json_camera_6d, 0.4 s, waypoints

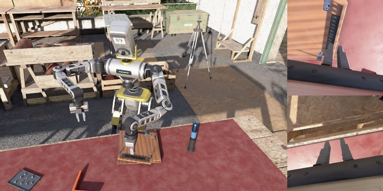R -415 158 1362, -1 84 54, 97 -12 20, 26. L -64 327 1193, 1 85 53, -18 52 -83, 12. Base. Camera 1005, 0 -85 -53
{"right": {"position": [-0.415, 0.158, 1.362], "rotation": [-0.234, -0.524, 0.819, 0.972, -0.120, 0.201], "gripper": 0.026}, "left": {"position": [-0.064, 0.327, 1.193], "rotation": [0.983, 0.088, -0.162, -0.184, 0.522, -0.833], "gripper": 0.012}, "base": [0.000, 0.000, 0.000]}

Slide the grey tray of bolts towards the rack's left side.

{"right": {"position": [-0.415, 0.158, 1.362], "rotation": [-0.234, -0.524, 0.819, 0.972, -0.120, 0.201], "gripper": 0.026}, "left": {"position": [-0.065, 0.326, 1.193], "rotation": [0.983, 0.089, -0.162, -0.184, 0.524, -0.832], "gripper": 0.012}, "base": [0.000, 0.000, -0.003]}
